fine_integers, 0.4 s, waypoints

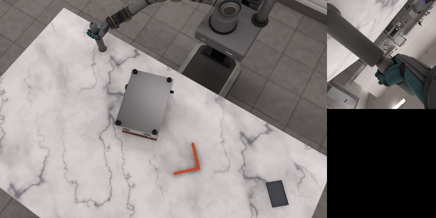R 501 -554 906, 50 -86 -11, 87 50 7, 0, tips 11 39 100, 18 36 101, 3 25 94. Base. Camera 965 206 2072, -27 -17 -95, -54 84 0
50080,-55386,90614,9150,14703,-7283,0,1117,3874,10003,1803,3615,10115,312,2484,9431,0,0,0

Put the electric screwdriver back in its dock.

50069,-55464,90056,9170,14737,-7270,0,1556,5005,9589,1443,2372,9338,266,2369,9296,1,-3,0
